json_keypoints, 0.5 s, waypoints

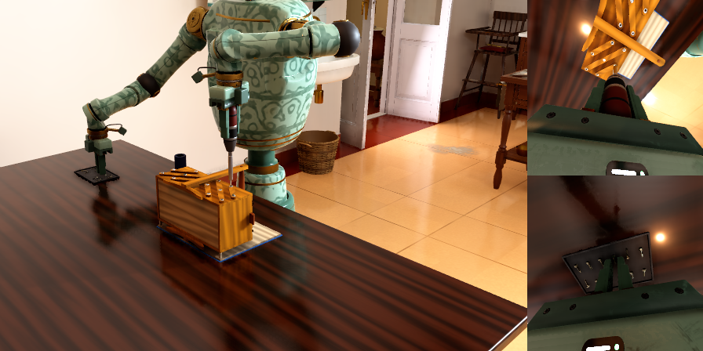R 464 -319 20, 0 -1 -100, 9 100 -1, 10. L 465 365 314, 0 0 -100, -97 -26 0, 35. Base. Camera 1432 1478 757, -65 -67 -36, -72 70 1
{"right": {"points": [463.5, -318.0, 139.9, 462.2, -333.7, 20.0, 464.8, -303.7, 19.8]}, "left": {"points": [465.4, 364.5, 433.9, 438.4, 358.0, 313.9, 492.0, 372.2, 313.9]}, "base": [0.0, 0.0, 0.000]}

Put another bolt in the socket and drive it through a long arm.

{"right": {"points": [463.8, -318.1, 134.3, 462.6, -333.9, 14.4, 465.2, -303.9, 14.2]}, "left": {"points": [465.0, 364.8, 428.3, 443.1, 359.6, 308.3, 487.0, 371.3, 308.4]}}
